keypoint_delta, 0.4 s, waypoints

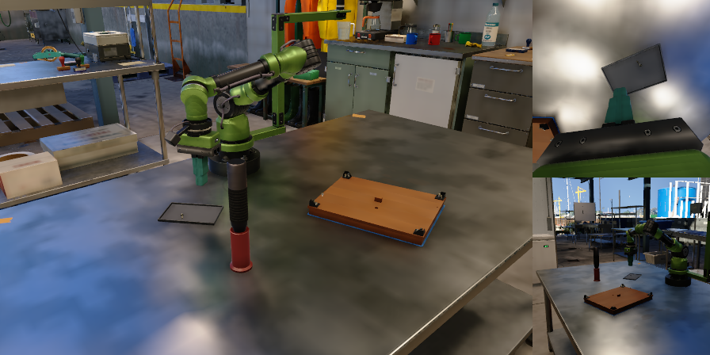R -168 429 963, -1 100 -1, -94 0 35, 0. Camera 534, -1 40 91, 100 2 0

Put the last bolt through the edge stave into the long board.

R484491525508501493492501509
